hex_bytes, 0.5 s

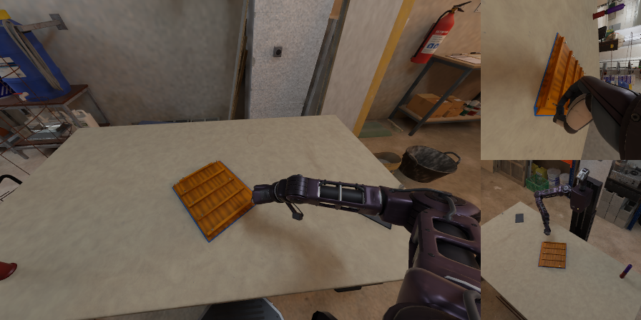R 79 547 336, 8 83 56, -98 16 -9, 0, tips 15 34 90, 16 45 91, 5 37 56, -8 35 49, -18 34 45. Base. Head -5 45. Camera 634, 0 71 70, 100 0 0

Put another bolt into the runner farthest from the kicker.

72D9388F58B547C9DFFFF800800800800800800800800800800800800800800800800800800800800
